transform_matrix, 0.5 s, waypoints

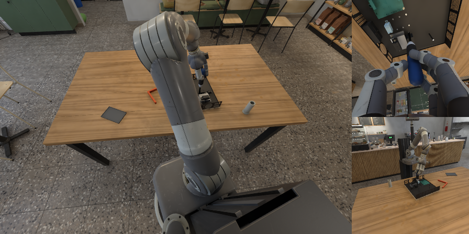R 579 -277 212, -7 -38 -92, 87 -48 13, 25, tips 0 -16 174, 30 5 173, 0 32 180, -30 7 174. Base. Head -22 57. Camera 5 131 781, 51 -20 -84, -37 -93 0
matrix: 0.489 0.870 -0.066 0.579 0.795 -0.476 -0.377 -0.277 -0.359 0.132 -0.924 0.212; gripper: 0.025; thumb: 0.000 -0.016 0.174; index: 0.030 0.005 0.173; middle: 0.000 0.032 0.180; ring: -0.030 0.007 0.174
base: 0.000 0.000 0.000
head: -0.383 0.993

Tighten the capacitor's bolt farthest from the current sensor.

matrix: 0.488 0.870 -0.068 0.579 0.796 -0.476 -0.375 -0.277 -0.359 0.129 -0.924 0.209; gripper: 0.010; thumb: 0.000 0.002 0.166; middle: 0.000 0.000 0.169; ring: -0.030 0.006 0.173
head: -0.382 0.994
